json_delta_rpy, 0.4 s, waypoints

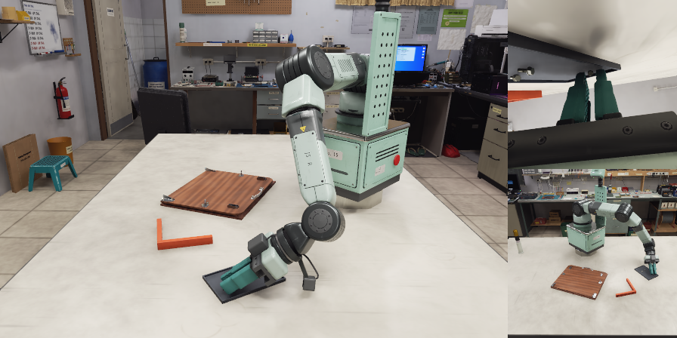R -100 591 22, 56 58 -59, -72 69 -1, 12. Camera -596 1012 487, 67 -66 -33, -70 -72 1

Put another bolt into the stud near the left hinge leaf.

{"arm": {"position": {"x": 0.1, "y": 0.0, "z": 0.0}, "grip": 0.10}}
